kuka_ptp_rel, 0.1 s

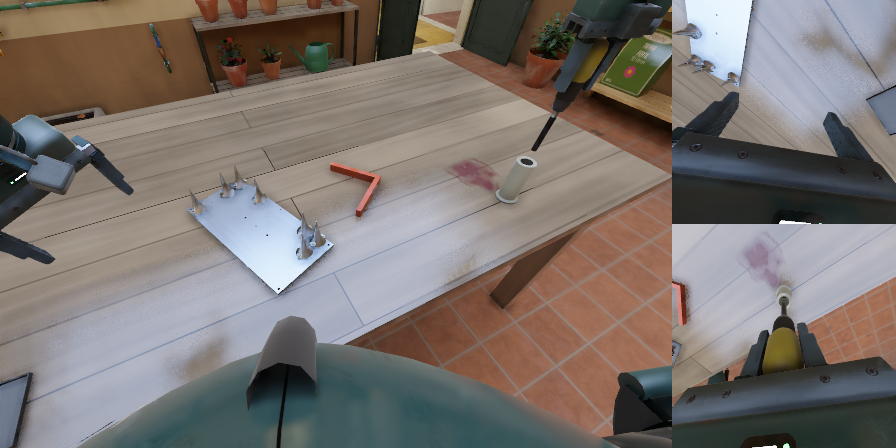R joints 102 48 -81 47 -97 108 -1, 554 -470 266, 1 0 -100, 0 -100 0, 35. L joints 100 71 -86 126 -92 90 -74, 404 280 198, 25 0 -97, -74 64 -19, 110. Torso joints 312. Base. Camera 107 -10 477, 66 -8 -75, -13 -99 0

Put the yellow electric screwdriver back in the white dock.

R: PTP_REL {A1 -0.52, A2 0.33, A3 0.03, A4 0.60, A5 0.11, A6 -0.44, A7 0.28}
R: GRIP(0.8)
